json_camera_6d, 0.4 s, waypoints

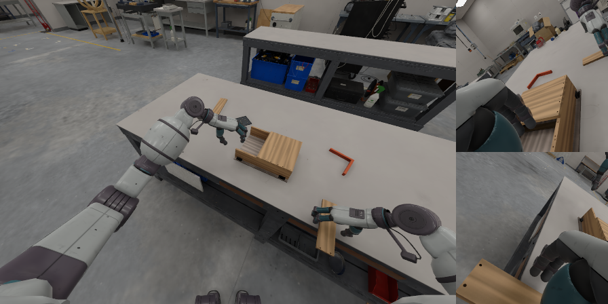R 419 303 625, -1 64 77, -87 -38 30, 88, tips 22 4 153, 30 110 155, 6 113 154. L 27 -58 755, 27 57 78, -96 19 20, 66, tips 21 -15 153, 30 -101 155, 6 -101 154. Base. Head 0 50. Camera 706, 0 -64 -77
{"right": {"position": [0.419, 0.303, 0.625], "rotation": [-0.485, 0.670, -0.561, -0.874, -0.378, 0.304], "gripper": 0.088, "thumb": [0.022, 0.004, 0.153], "index": [0.030, 0.110, 0.155], "middle": [0.006, 0.113, 0.154]}, "left": {"position": [0.027, -0.058, 0.755], "rotation": [0.037, 0.802, -0.596, -0.962, 0.190, 0.196], "gripper": 0.066, "thumb": [0.021, -0.015, 0.153], "index": [0.030, -0.101, 0.155], "middle": [0.006, -0.101, 0.154]}, "base": [0.000, 0.000, 0.000], "head": [-0.001, 0.874]}

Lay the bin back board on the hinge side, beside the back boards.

{"right": {"position": [0.399, 0.334, 0.594], "rotation": [-0.463, 0.679, -0.570, -0.886, -0.364, 0.286], "gripper": 0.088, "thumb": [0.022, 0.004, 0.153], "index": [0.029, 0.112, 0.154], "middle": [0.006, 0.112, 0.155]}, "left": {"position": [0.027, -0.057, 0.755], "rotation": [0.037, 0.802, -0.596, -0.962, 0.190, 0.195], "gripper": 0.066, "thumb": [0.021, -0.015, 0.153], "index": [0.030, -0.101, 0.155], "middle": [0.006, -0.101, 0.154]}, "base": [0.000, 0.000, 0.000], "head": [-0.001, 0.874]}
